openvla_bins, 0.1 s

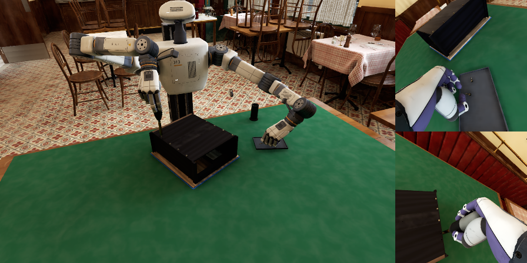R -153 -96 892, 9 81 58, 5 58 -81, 25, tips 15 24 124, 24 62 125, 6 65 125, -11 44 56, -22 41 51. L 342 58 1085, -1 74 67, 95 -20 23, 5, tips 18 -33 106, 18 -62 108, 6 -44 74, -10 -40 66, -21 -39 60. Base. Camera 1441, -4 -83 -55

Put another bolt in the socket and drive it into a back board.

128 128 128 128 128 128 27 128 128 128 128 128 128 128 128 128 128 128 128 128 128 128 128 128 128 128 128 128 14 128 128 128 128 128 128 128 128 128 128 128 128 128 128 128 128 128 128
